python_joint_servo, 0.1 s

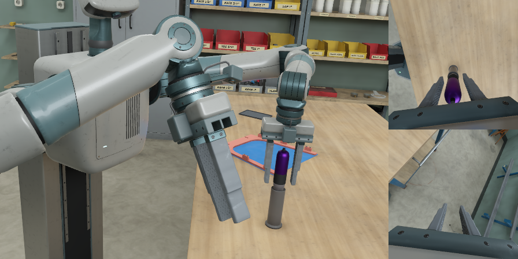R joints 100 53 -69 113 -101 102 -2, 634 -321 320, 50 -7 -87, 72 -52 46, 39. L joints 103 44 -97 119 -80 89 14, 518 202 143, -1 1 -100, 87 50 0, 60. Torso joints 586. Base. Camera 869 -817 632, -50 80 -33, 84 54 6
right.servo_j([1.746, 0.929, -1.203, 1.978, -1.770, 1.789, -0.028])
right.gripper.move(0.039)
left.servo_j([1.798, 0.769, -1.685, 2.076, -1.403, 1.546, 0.251])
left.gripper.move(0.060)
torso.move(0.586)
base.move(0.000, 0.000, 0.000)

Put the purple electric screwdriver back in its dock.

left.servo_j([1.806, 0.768, -1.680, 2.075, -1.393, 1.552, 0.251])
